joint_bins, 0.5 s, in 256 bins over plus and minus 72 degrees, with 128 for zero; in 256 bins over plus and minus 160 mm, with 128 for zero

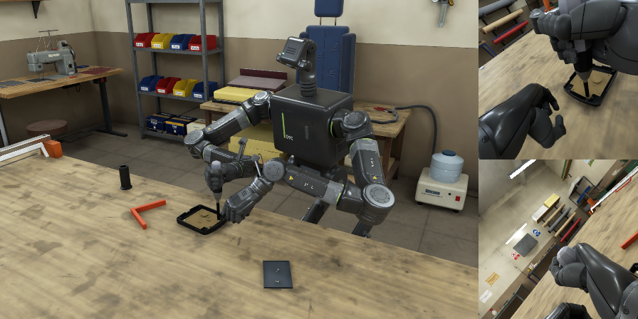R joints 72 26 -88 117 145 74 -4, 543 45 197, 61 79 6, 78 -61 15, 0, tips 36 65 102, 20 37 70, 6 35 70, -9 30 66, -21 29 65. L joints 66 42 -58 114 55 -70 47, 505 86 57, -9 -24 -97, -94 34 0, 3, tips 17 -34 107, 18 -60 108, 6 -43 74, -10 -40 66, -21 -40 60. Torso joints 184. Base. Camera 1239 922 734, -62 -69 -39, -74 67 -2

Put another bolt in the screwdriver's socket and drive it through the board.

125 128 127 126 124 126 130 0 128 128 128 128 128 128 128 128 128 128 128 128 128 128 128 128 128 128 127 128 128 128 5 128 128 128 128 128 128 128 128 128 128 128 128 128 128 128 128 128 128 128
